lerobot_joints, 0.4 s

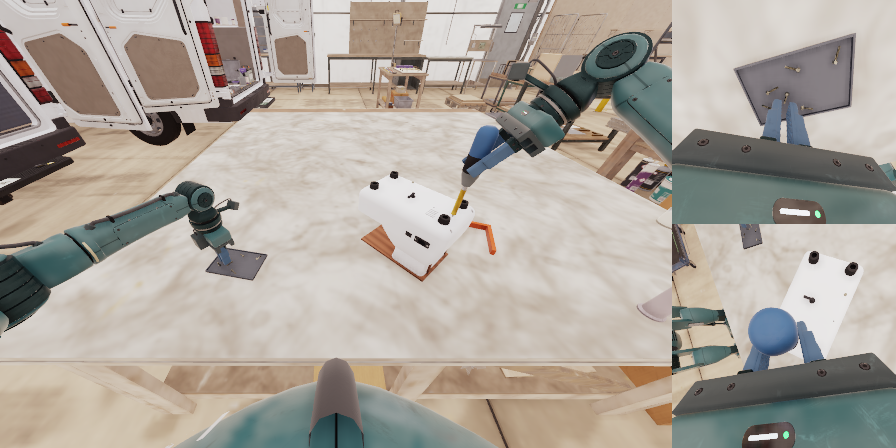R joints 86 54 -58 76 111 -94 -50, 536 -275 323, 13 60 -79, 98 -21 0, 36. L joints 68 45 -75 73 75 -85 167, 542 319 34, 0 0 -100, -63 -77 0, 9. Torso joints 343. Base. Head 0 40. Camera 114 0 521, 77 0 -64, 0 -100 0
{"right_j1.pos": 85.5, "right_j2.pos": 53.5, "right_j3.pos": -57.7, "right_j4.pos": 75.8, "right_j5.pos": 111.0, "right_j6.pos": -94.5, "right_j7.pos": -49.7, "right_grip.pos": 33, "left_j1.pos": 67.8, "left_j2.pos": 45.1, "left_j3.pos": -74.8, "left_j4.pos": 73.0, "left_j5.pos": 75.5, "left_j6.pos": -84.7, "left_j7.pos": 167.2, "left_grip.pos": 8, "t1.pos": 343.3, "forward.pos": 0.0, "left.pos": 0.0, "turn_left.pos": 0.0, "pan.pos": 0.1, "tilt.pos": 40.0}

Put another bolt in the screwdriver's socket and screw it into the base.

{"right_j1.pos": 85.1, "right_j2.pos": 53.4, "right_j3.pos": -57.8, "right_j4.pos": 75.8, "right_j5.pos": 110.9, "right_j6.pos": -94.3, "right_j7.pos": -49.8, "right_grip.pos": 24, "left_j1.pos": 67.8, "left_j2.pos": 45.1, "left_j3.pos": -74.8, "left_j4.pos": 72.9, "left_j5.pos": 75.5, "left_j6.pos": -84.8, "left_j7.pos": 167.2, "left_grip.pos": 17, "t1.pos": 343.0, "forward.pos": 0.0, "left.pos": -0.2, "turn_left.pos": 0.0, "pan.pos": 0.1, "tilt.pos": 40.0}
